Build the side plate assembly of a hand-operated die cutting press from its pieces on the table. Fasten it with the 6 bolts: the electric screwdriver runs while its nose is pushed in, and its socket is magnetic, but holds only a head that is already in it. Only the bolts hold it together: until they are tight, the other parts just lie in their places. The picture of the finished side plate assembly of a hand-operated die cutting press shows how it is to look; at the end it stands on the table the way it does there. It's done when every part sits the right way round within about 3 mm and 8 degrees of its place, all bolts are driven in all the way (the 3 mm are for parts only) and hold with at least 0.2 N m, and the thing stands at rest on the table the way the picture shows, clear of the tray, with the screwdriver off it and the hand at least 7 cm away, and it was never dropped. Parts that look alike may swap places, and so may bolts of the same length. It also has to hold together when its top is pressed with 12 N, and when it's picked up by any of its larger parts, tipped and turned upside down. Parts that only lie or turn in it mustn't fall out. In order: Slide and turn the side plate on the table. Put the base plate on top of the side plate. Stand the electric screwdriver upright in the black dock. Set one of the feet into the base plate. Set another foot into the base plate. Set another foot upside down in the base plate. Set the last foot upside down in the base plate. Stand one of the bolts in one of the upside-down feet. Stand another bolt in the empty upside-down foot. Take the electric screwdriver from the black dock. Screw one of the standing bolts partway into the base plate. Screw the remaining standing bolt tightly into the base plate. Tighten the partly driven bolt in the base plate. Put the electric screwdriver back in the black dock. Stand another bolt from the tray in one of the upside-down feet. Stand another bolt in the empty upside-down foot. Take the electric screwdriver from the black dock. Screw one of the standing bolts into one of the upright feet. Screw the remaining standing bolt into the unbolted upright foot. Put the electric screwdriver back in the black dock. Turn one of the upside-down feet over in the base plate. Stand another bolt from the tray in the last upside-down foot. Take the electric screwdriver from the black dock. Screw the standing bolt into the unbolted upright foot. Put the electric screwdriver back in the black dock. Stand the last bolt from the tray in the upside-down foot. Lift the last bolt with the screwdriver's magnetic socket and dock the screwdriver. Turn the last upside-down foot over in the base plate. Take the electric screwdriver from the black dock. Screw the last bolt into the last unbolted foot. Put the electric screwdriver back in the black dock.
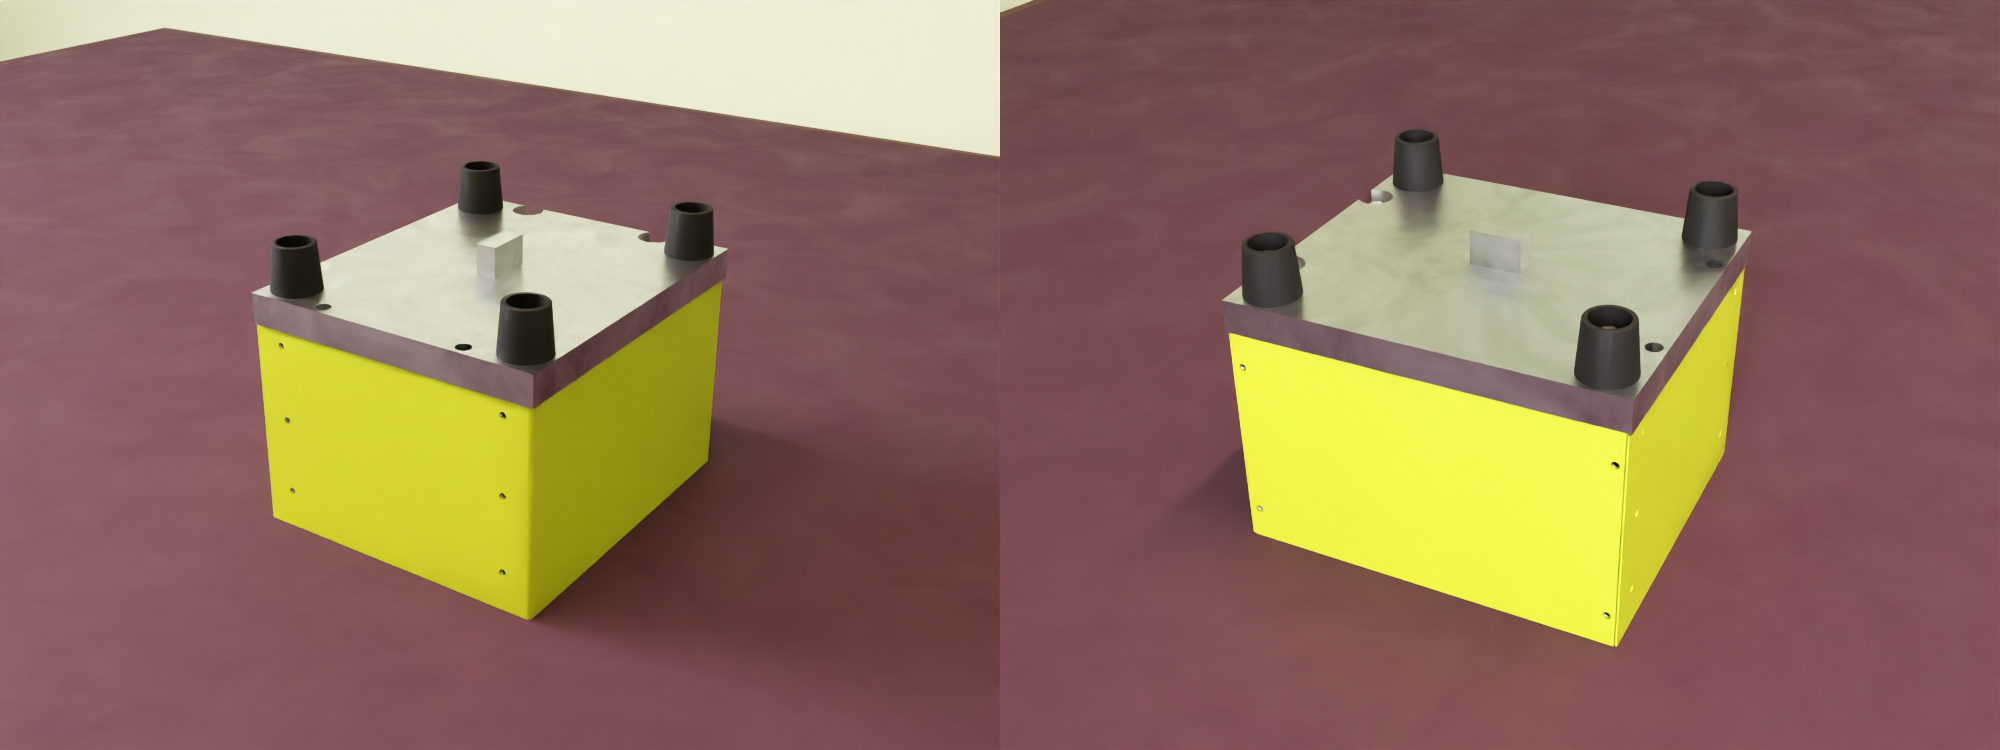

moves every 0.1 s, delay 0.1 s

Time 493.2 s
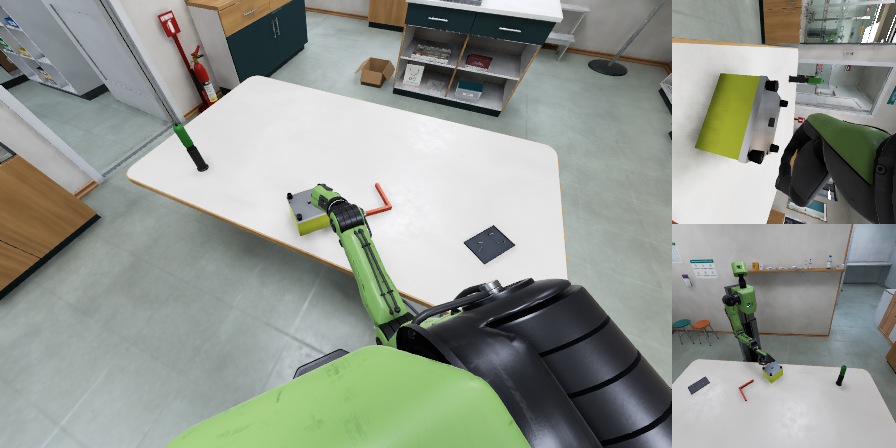C556 R497653380530556577407500536000t517540606i519551608m506543570r490541562e534636270 E478556

R500495497486507506500
R499495498488506505500
R500497499492505504500
R500498500495503502500
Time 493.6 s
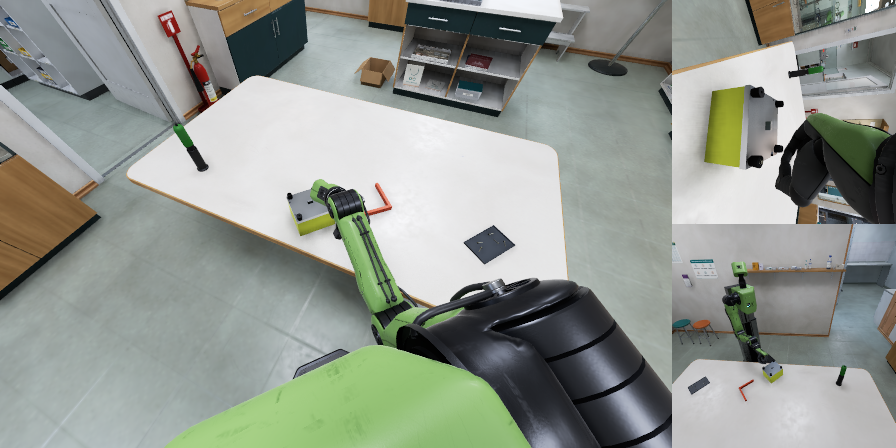C556 R497652379531572562411499545000t517540606i519551608m506543570r490541562e532635275 E478556

hold
hold
hold
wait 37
R500500500500501501500t501504499i501497498
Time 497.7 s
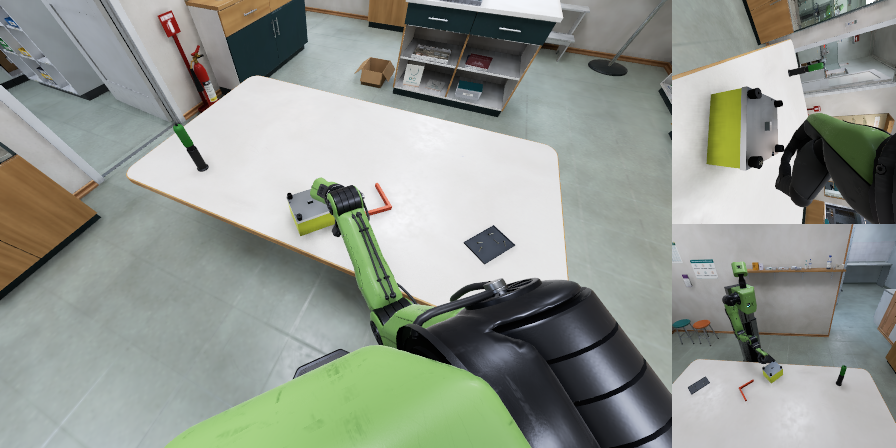C556 R497652379531574559412500547000t517540606i519551608m506543570r490541562e531634277 E478556

R502501501499502502500t502509495i502492494m500500499r500500499
R505502503498504503500t502510495i502491494m500500497r500500497
R509503505497507505500t502515491i503487491m500500497
R513503507496510507500t502515490i503486490
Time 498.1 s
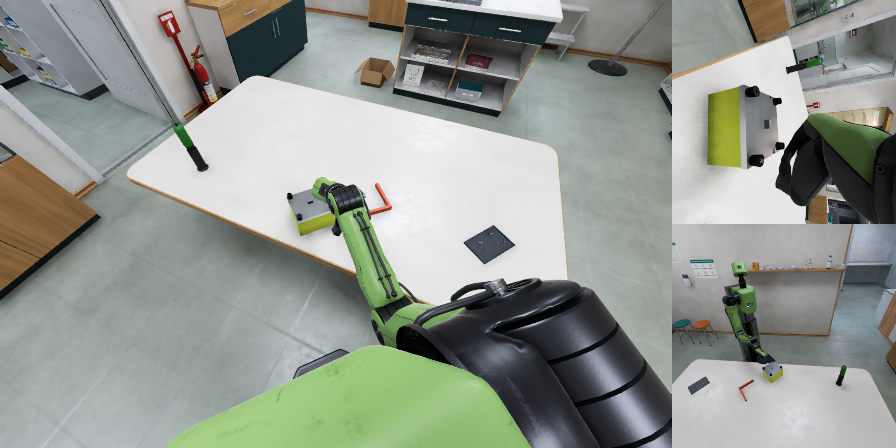C556 R498653380532576557414498551000t518541606i519550607m506544568r490541560e532634278 E478556

R517503508496512508500t502511493i502491493m500500501r500500501
R519503509495513509500t500502498i500500498m500501504r500500505
R518503510495514509500t500497500i499506500m500500504r500499506
R518502510496514509500t500496501i499507501
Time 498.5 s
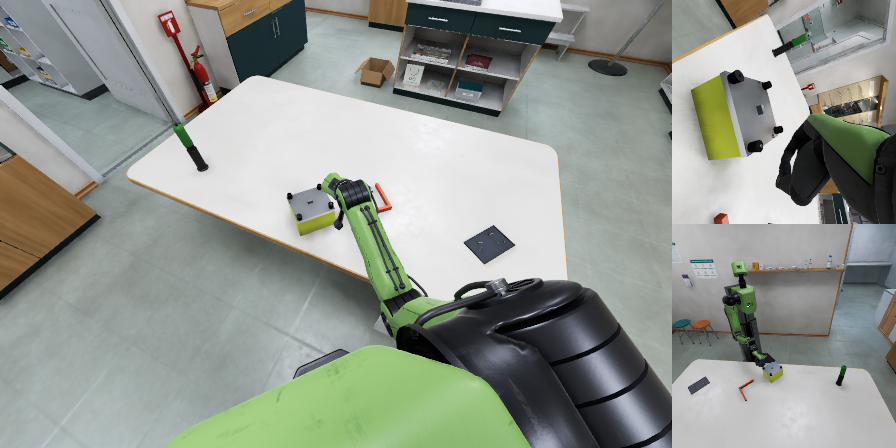C556 R505654383531583545425492566000t517541606i519551607m507544569r490541563e537633281 E478556

R518501510497514509500t500496501m500500502r500500502
R518500510497514509500m500500502
R519499510497514509500m500500502
R519499510497514509500t500499500i500501500m500500502
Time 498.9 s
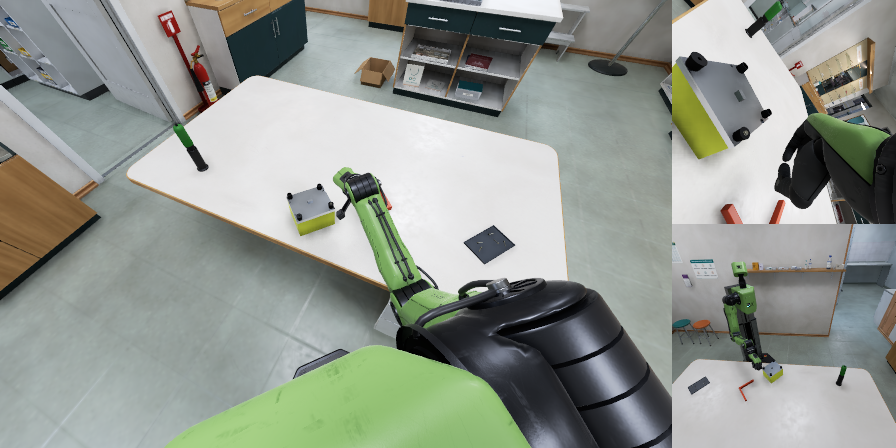C556 R513655387528590535442487581000t517537606i519557608m507544572r490540566e542631286 E478556

R520499510498515509500
R521499511498515509500t500499500
R521498511499514508500
R520497510499514508500
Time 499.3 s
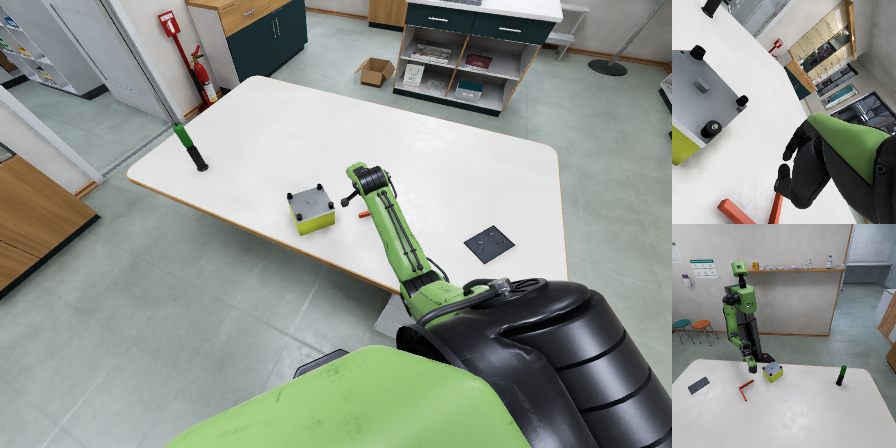C556 R521655391522594526464483592000t517536606i519558608m507544574r490540566e547629290 E478556

R519496509500514508500
R518496508500512507500
R513497506500509505500
R507497504500505503500
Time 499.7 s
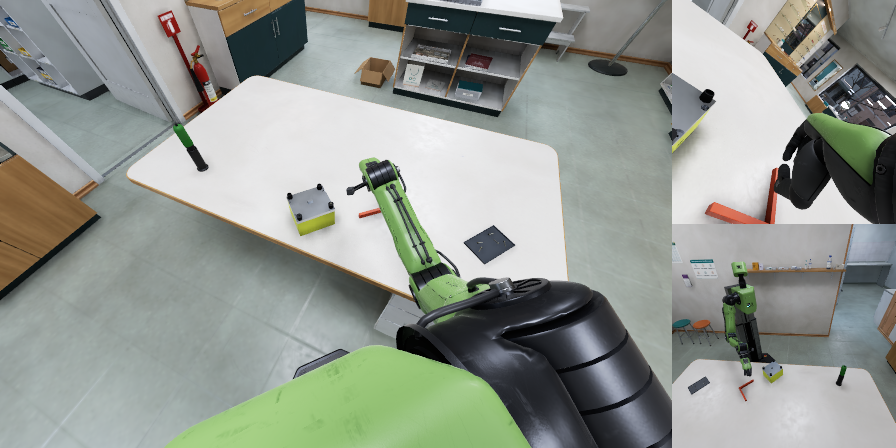C556 R528654394516596522483481597000t517536606i519558608m507544574r490540566e552627293 E478556

R503499502
R501500500500501500500
R501500500
hold
hold
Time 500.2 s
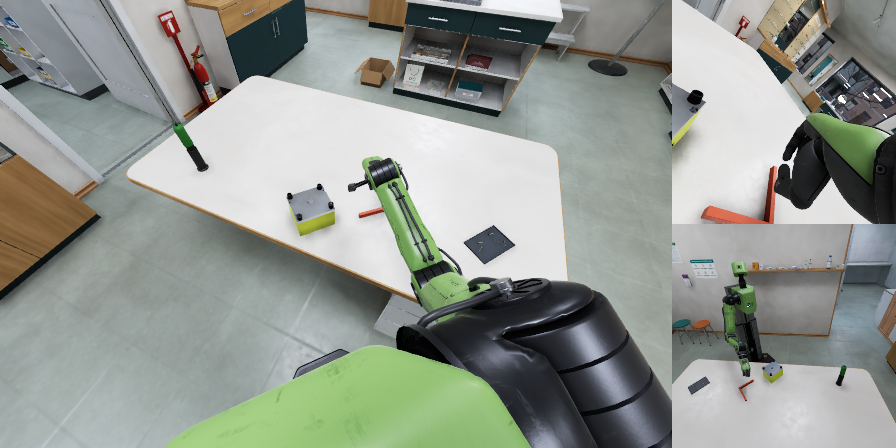C556 R530653395515597521487480597000t517536606i519558608m507544574r490540566e553626294 E478556

R502500499 B502500494
R509500498500502500500 B505500482
R520500497500504499500 B509500468
R527501495501506499500 B512500457
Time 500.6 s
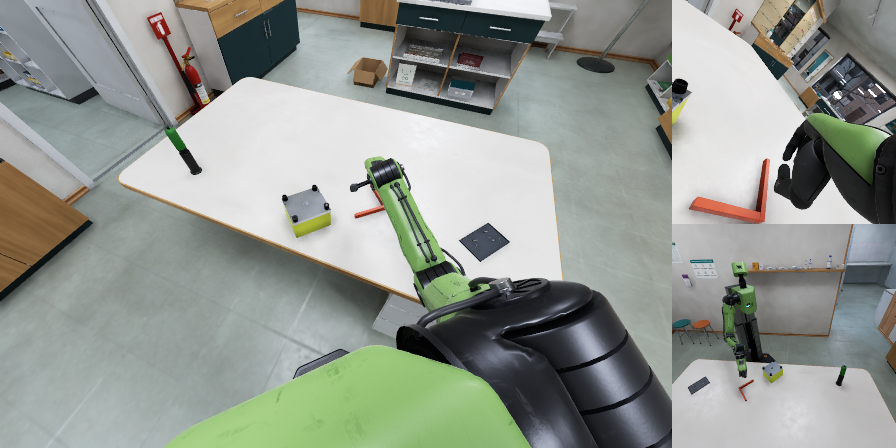C556 R533653395516596521489480597000t517536606i519558608m507544574r490540566e554626294 E478556

R529502494501506499500 B515499448
R526502494501506499500 B518499440
R522500495501505499500 B520499435
R517500496500504499500 B520499432
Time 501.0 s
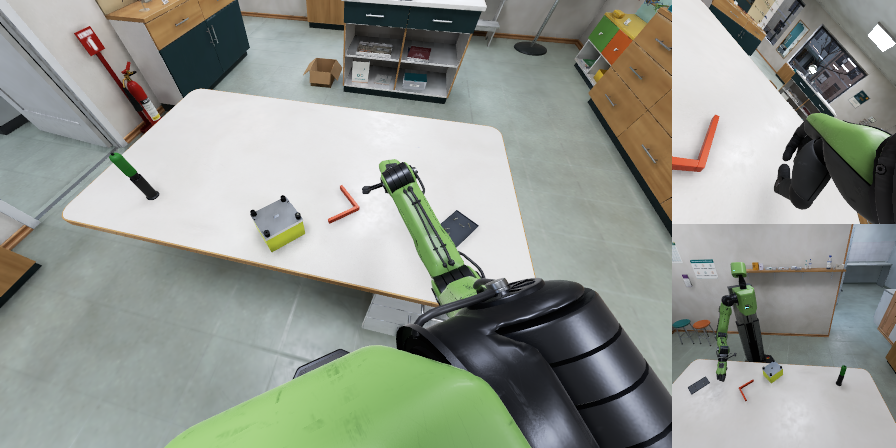C556 R544654392518596521497479598000t517536606i519558608m507544574r490540566e562625291 E478556

R513501496500503499500 B520499429
R509500497 B519499431
R502499499 B518499435
R495499502500499500500 B516499442
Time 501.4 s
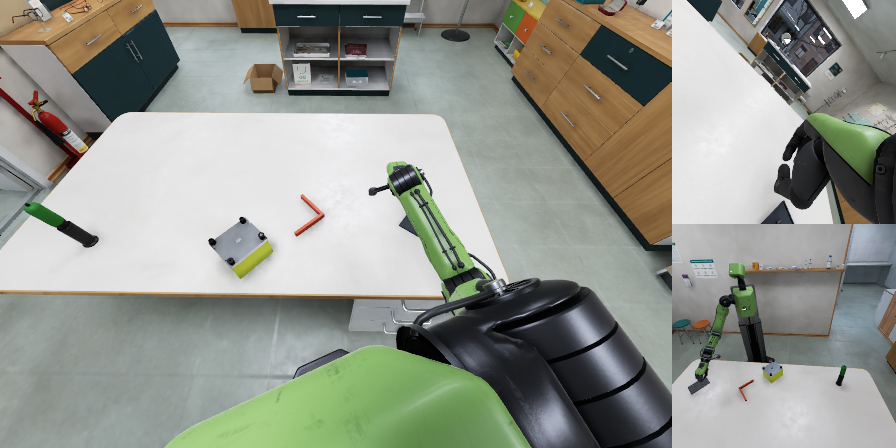C556 R549654390520596521500479598000t517536606i519558608m507544574r490540566e566624290 E478556

R488499504500498500500 B513499451
R481498505500496501500 B510500462
R476498505499495501500 B507500474
R473499506499494501500 B503500487
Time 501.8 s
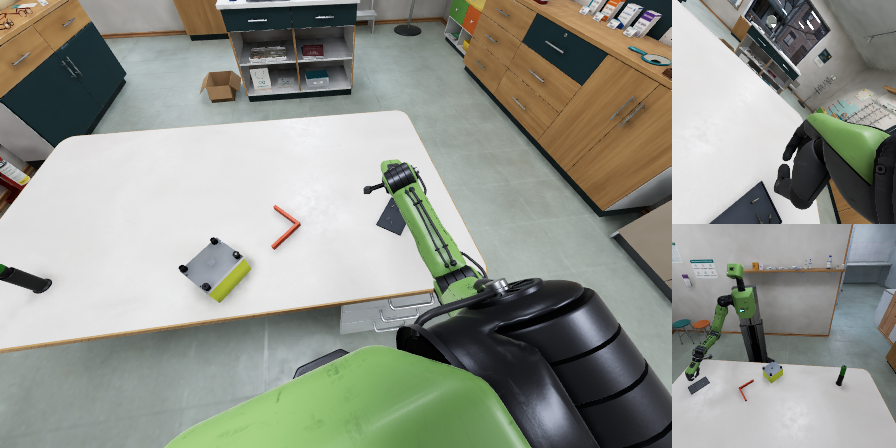C556 R543654392518596521496479598000t517536606i519558608m507544574r490540566e564625290 E478556

R471499506499494501500
R475498504500494501500
R484499502
R493500501
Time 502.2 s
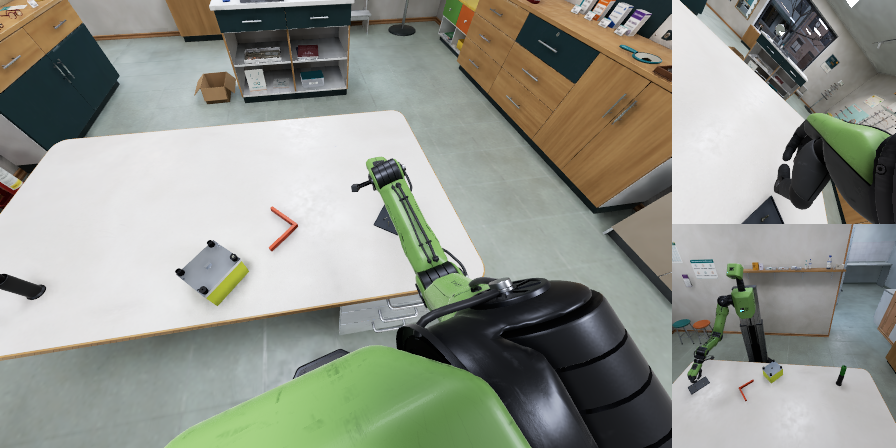C556 R532653395515596522489480597000t517536606i519558608m507544574r490540566e556626293 E478556

R497500501500499500500
R498500500
R497500500
hold
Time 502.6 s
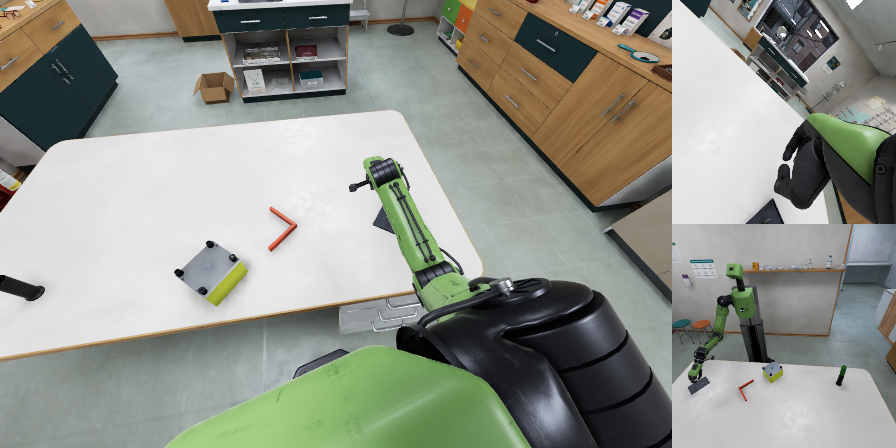C556 R530653395515596522487480597000t517536606i519558608m507544574r490540566e554626294 E478556

R499500500500500500500
R500500500
R501501500500501500500
R504504499499503501500
R510509499498506503500
R516516499497509505500
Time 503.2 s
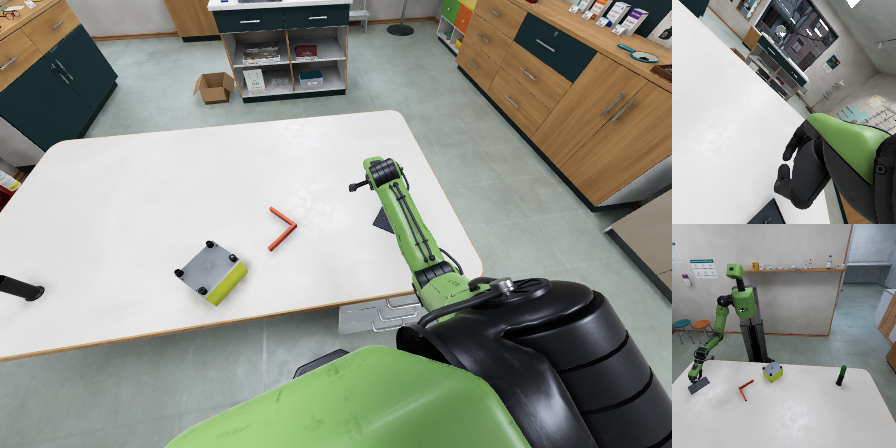C556 R531654395514597521489481597000t517536606i519558608m507544574r490540566e554626294 E478556

R521521499497512506500
R524523498497514507500
R527523497497516507500
R530523495497516507500
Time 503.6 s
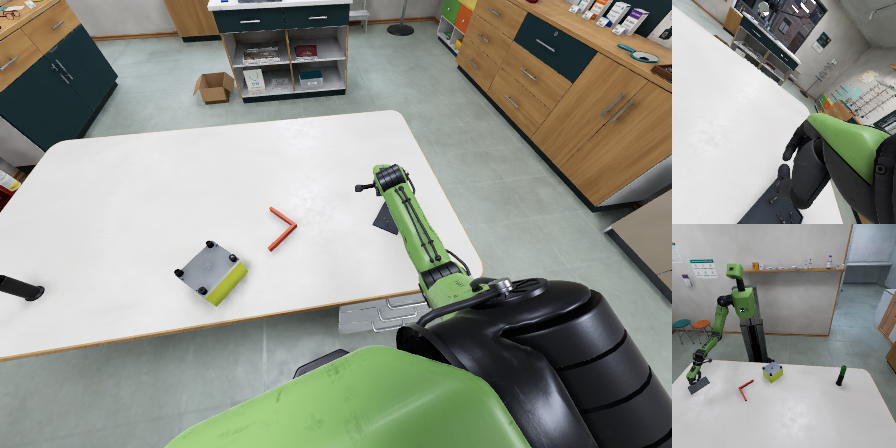C556 R539662394509599515507485599000t517536606i519558608m507544574r490540566e558625293 E478556

R531523495498516506500
R532523496498516506500
R531521497499516506500
R528519495499515505500
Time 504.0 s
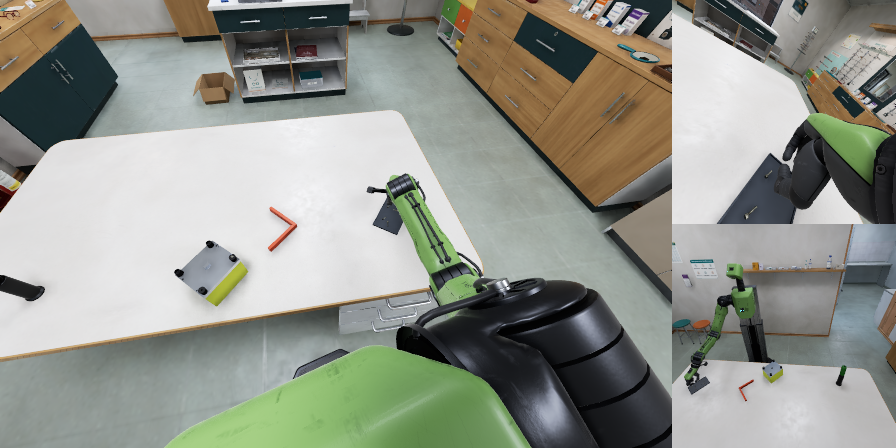C556 R551673392502600509532490594000t517536606i519558608m507544574r490540566e563624292 E478556

R523515494499512504500
R517509495500509503500
R511504497500505501500
R505501499500502500500
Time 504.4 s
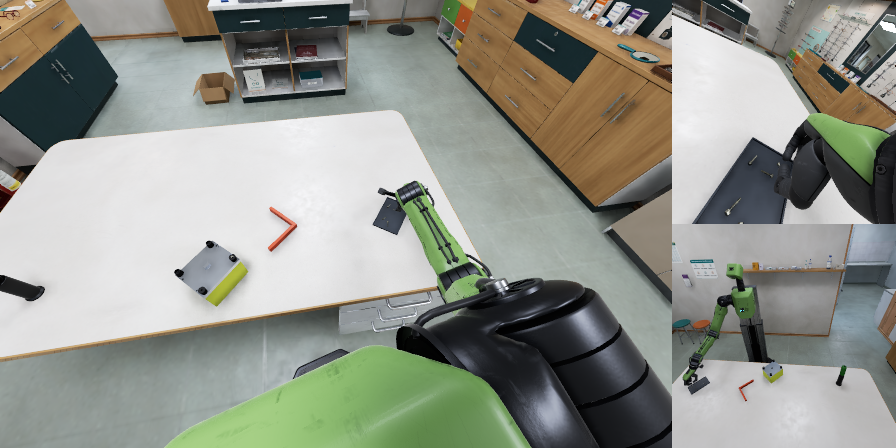C556 R561679390497600509549494587000t517536606i519558608m507544574r490540566e566623291 E478556

hold
hold
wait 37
R499501500
R497504500500499500500
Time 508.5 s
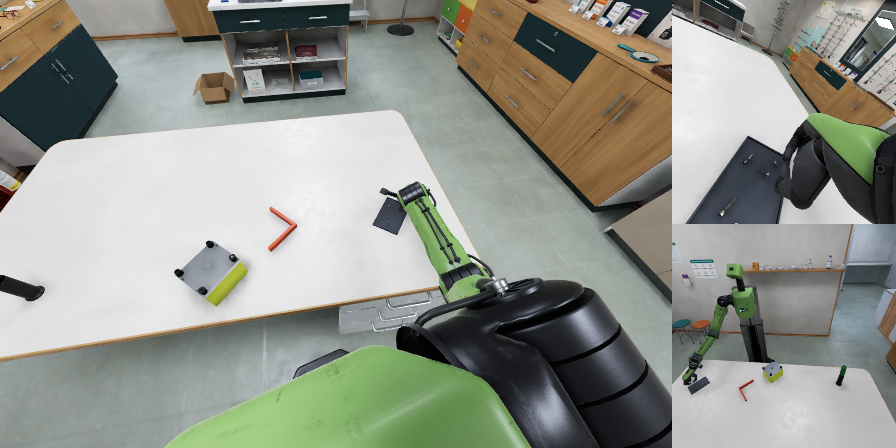C556 R562680390497600509551494586000t517536606i519558608m507544574r490540566e567623291 E478556

R495509501500498501500
R493513503501496501500
R493515503501496501500
R495514502500497501500
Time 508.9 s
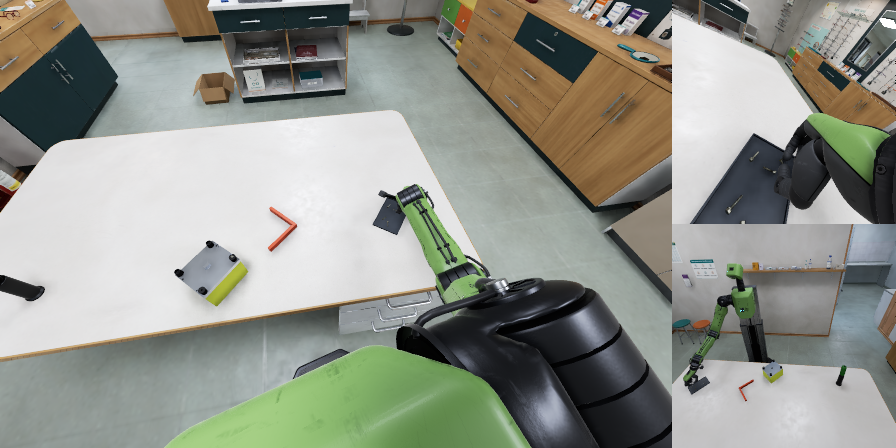C556 R560683390496599509548494588000t517536606i519558608m507544574r490540566e565624292 E478556

R497511501500498501500
R498507500
R500504499
hold
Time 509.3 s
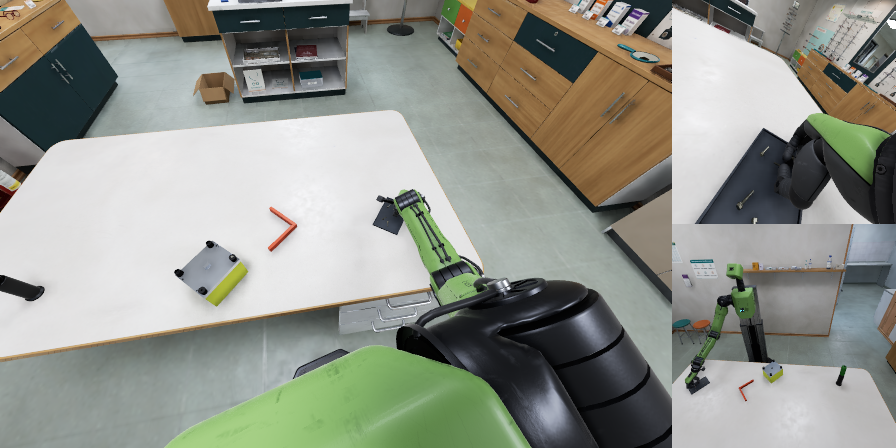C556 R559688391495599509545494589000t517536606i519558608m507544574r490540566e562624292 E478556

hold
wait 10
R499500500
R498501501
R498502501
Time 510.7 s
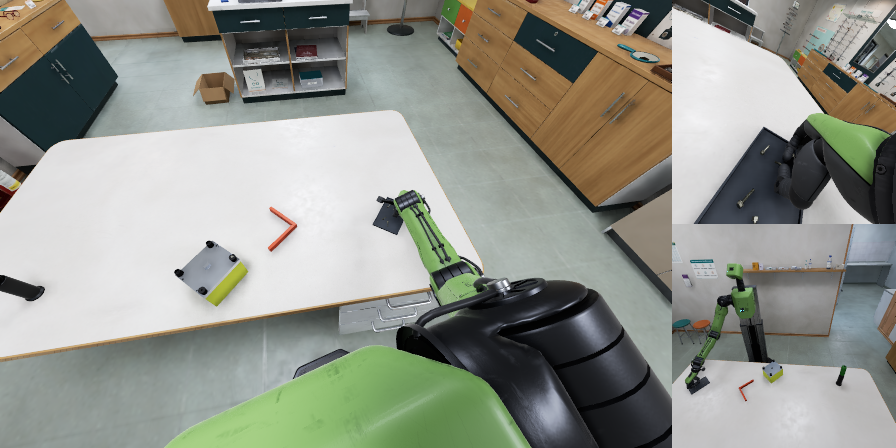C556 R559689391494599509545494589000t517536606i519558608m507544574r490540566e562624292 E478556

R499502500
R500503500
hold
R500501501
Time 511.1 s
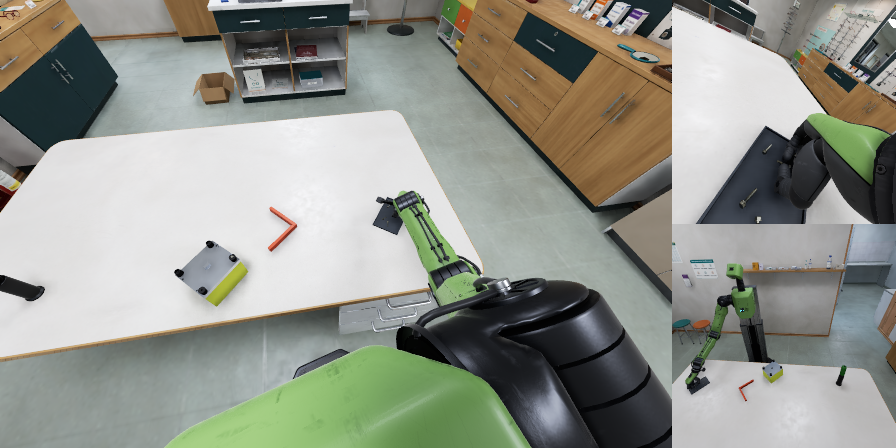C556 R558690391494599509545495589000t517536606i519558608m507544574r490540566e562624293 E478556

hold
R499501500500500500500
hold
Rt501499501
hold
Rt501502500i500497499
Rt501504498i501495498m500500497r500500497
Rt501505497i501494497
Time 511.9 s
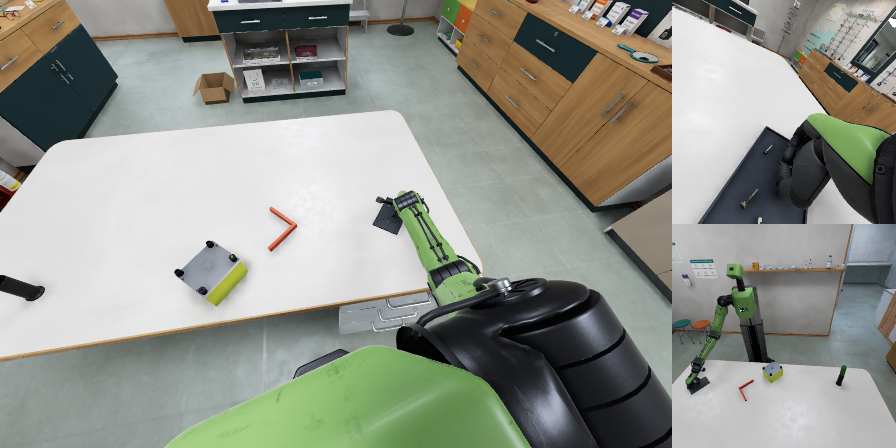C556 R558690391494599509545495589000t518537606i519558608m507544574r490540566e561624293 E478556

Rt500503499i500498499m500500497r500500497
Rt500503499i500498499m500500497r500500497
Ri500497499m500500497
Rt500504499m500500497r500500497
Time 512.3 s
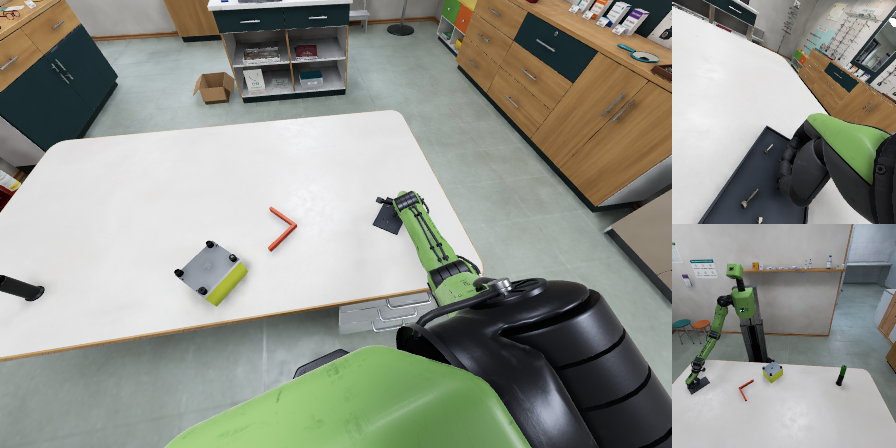C556 R558690391494599509545495589000t518540604i519554606m507544570r490540562e561624293 E478556

Ri501496499m500500497r500501497
Ri501496498m500500497
Rt501504498i501495498m500500497r500501498
Rt501505498r500501498
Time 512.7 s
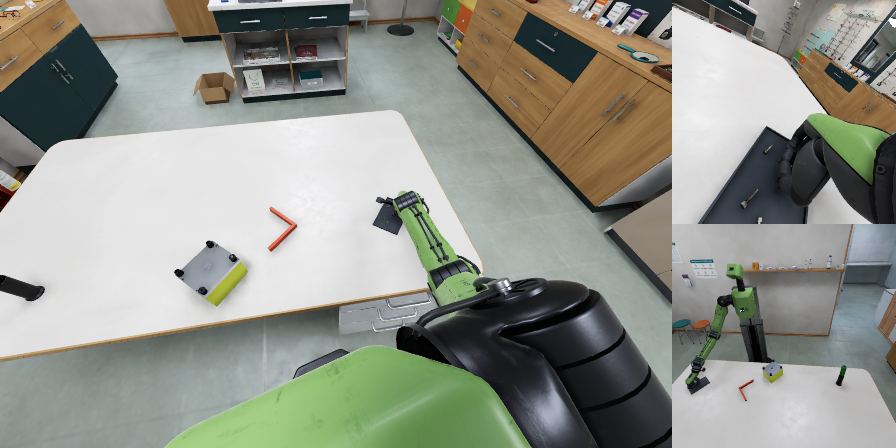C556 R558690391494599509545495589000t518540605i519553607m507544566r490541558e561624293 E478556

Rt500505498m500501498
Rr500501499
Rt500504498i500496498
R501499499t500503498i500497498
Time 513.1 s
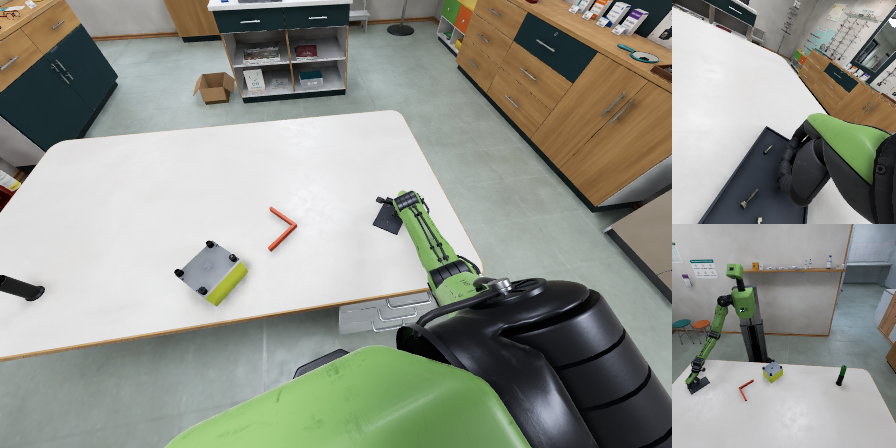C556 R558690391494599509545495589000t518540605i519553607m507545563r490542556e561624293 E478556

R501497499t500502499i500498499m500500501
R500495500501499500500m500500502r500500501
R499491501501499499500t500501499r500499502
R500488501500500499500i500499499m500499503r500499503
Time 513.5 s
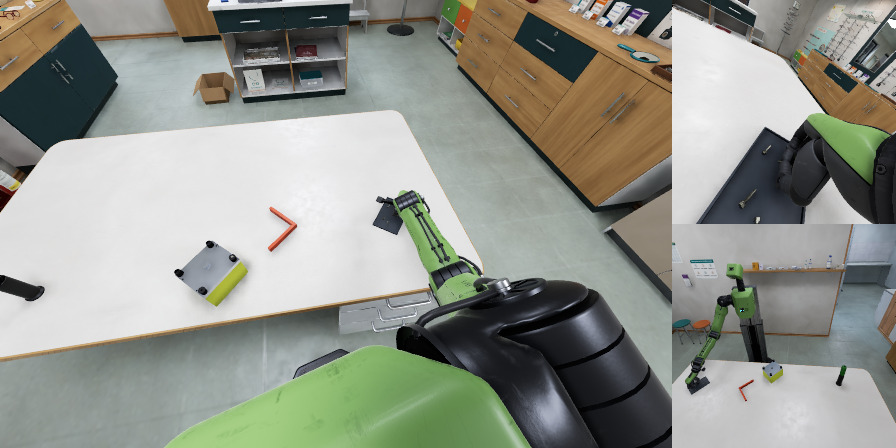C556 R558689391494599510545494589000t518540606i519553607m507545564r490543556e562624292 E478556

R500486501500501499500
R500486500500501499500t500501500m500500502r500500502
R500488500m500500502
R499492500
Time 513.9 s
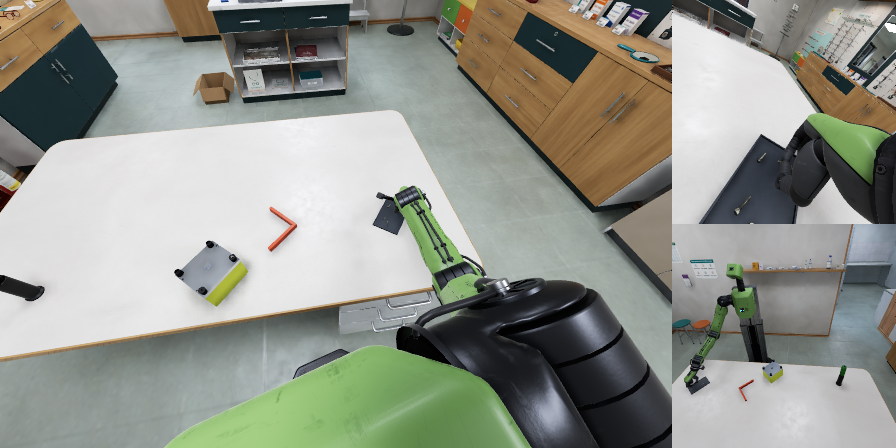C556 R559683391496599510545493589000t518540605i519554607m507544567r490542559e564624292 E478556

R499496499499500499500r500499501
hold
R500499500500500500500
Rm500500501r500500501
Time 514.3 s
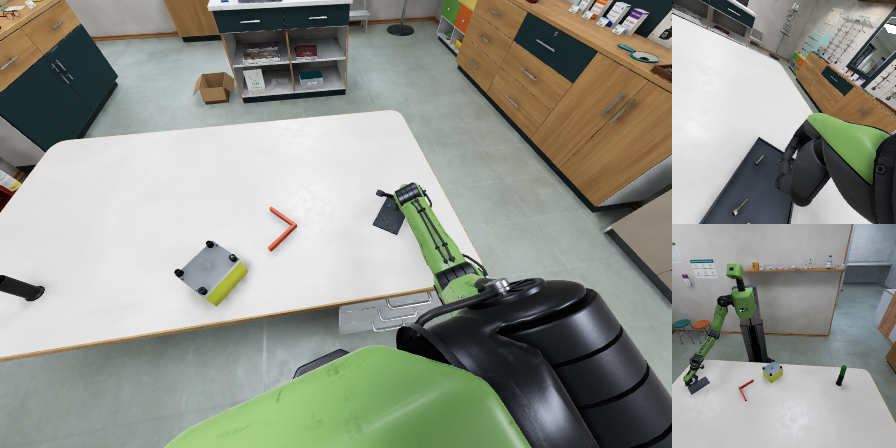C556 R558681391497600509545493589000t518540606i519554607m507544568r490541561e564624292 E478556

hold
hold
Ri500499500
hold
hold
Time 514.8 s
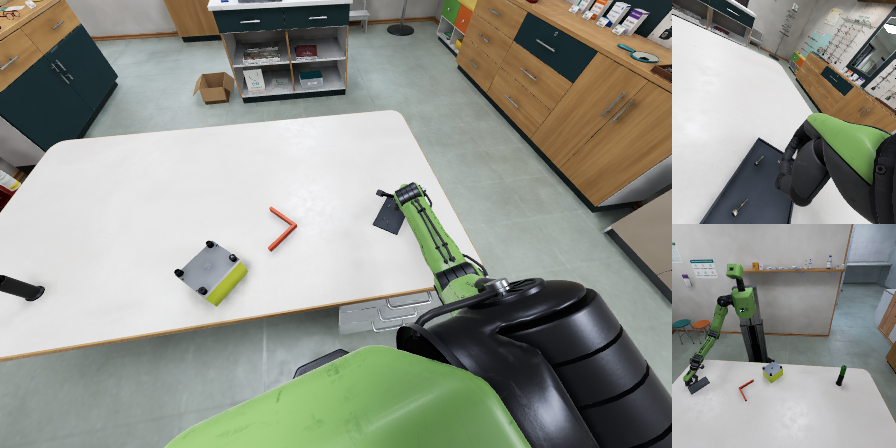C556 R559681391497600509545493589000t518540606i519554607m507544569r490541561e564624292 E478556

hold
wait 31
R499499501500499500500
R496498501500497499500
R490496503499494497500
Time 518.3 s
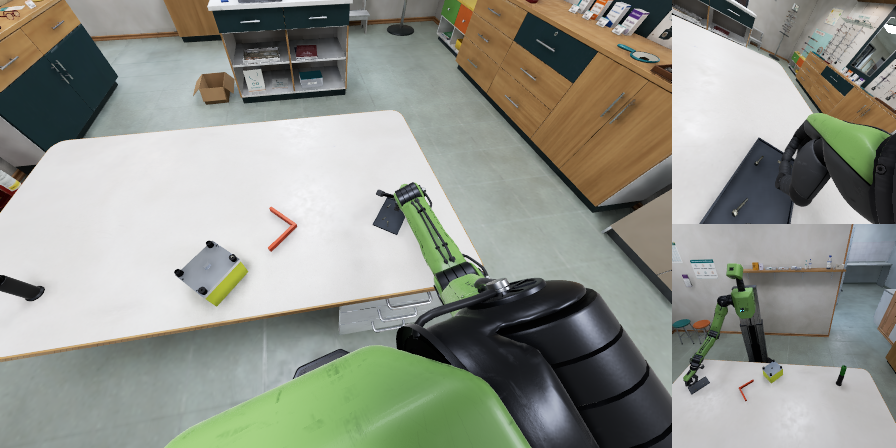C556 R558681391497600509545493589000t518540606i519554608m507544569r490541561e564624292 E478556

R482493505498490496500
R476490507498487495500
R472489508499485494500
R471488509499484493500
